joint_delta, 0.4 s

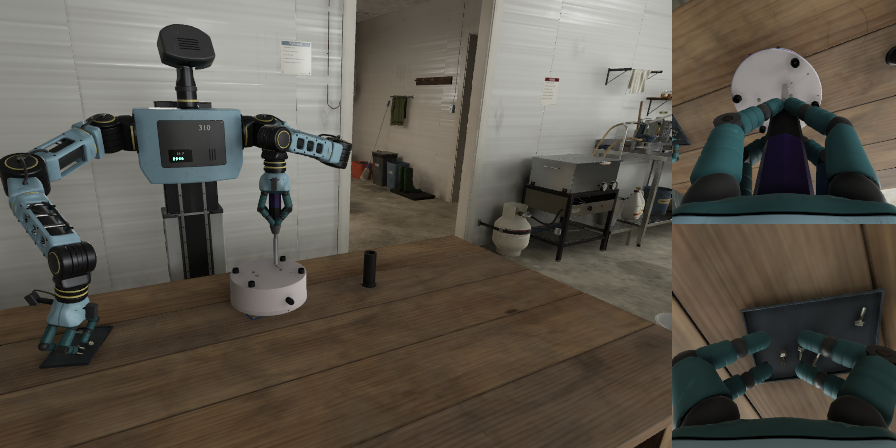R joints 69 44 -96 70 -105 74 55, 512 -341 776, -8 -18 -98, -92 40 0, 23, tips 19 -19 109, 19 20 110, -19 20 109, -19 -19 110. L joints 71 48 -66 116 -98 102 135, 424 164 996, 1 -3 -100, 33 94 -2, 0, tips 20 7 128, 19 -8 129, -19 -7 129, -19 8 129. Torso joints 718. Base. Camera 1443 -146 1320, -86 42 -30, 43 90 2

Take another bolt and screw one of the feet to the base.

R500500500499500500500499t500500500i500500500m500501500r500501500 L498498498499496498500500t498489495i500522487m500520488r500479488 B500500500
